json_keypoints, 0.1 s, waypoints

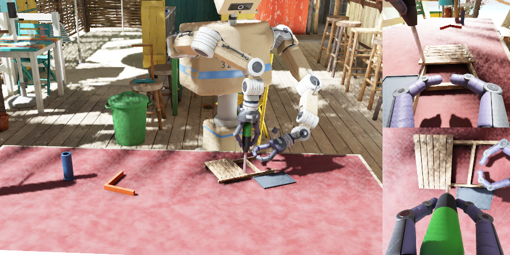R 415 -167 160, -2 -5 -100, 12 99 -6, 28, tips 0 -22 146, 0 23 146. L 359 -76 52, -11 -93 -34, -99 12 0, 12, tips 0 15 130, 0 -14 130. Base. Camera 1644 -1047 828, -82 43 -37, 46 89 0
{"right": {"points": [417.7, -160.5, 279.7, 412.5, -190.8, 161.3, 418.2, -143.2, 158.5], "thumb": [0.0, -22.0, 145.8], "index": [0.0, 22.6, 146.4]}, "left": {"points": [372.4, 35.9, 93.7, 342.6, -74.0, 52.5, 374.7, -77.9, 52.4], "thumb": [0.0, 14.9, 129.6], "index": [0.0, -14.1, 130.3]}, "base": [0.0, 0.0, 0.000]}

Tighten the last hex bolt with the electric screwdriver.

{"right": {"points": [417.6, -160.5, 275.7, 413.4, -183.4, 156.8, 417.3, -150.6, 155.0], "thumb": [0.0, 4.2, 134.6], "index": [0.0, -18.3, 123.4]}, "left": {"points": [371.4, 35.8, 93.8, 341.5, -74.1, 52.7, 373.9, -78.0, 52.6], "thumb": [0.0, 15.0, 129.6], "index": [0.0, -14.3, 130.5]}, "base": [0.3, 0.3, 0.001]}
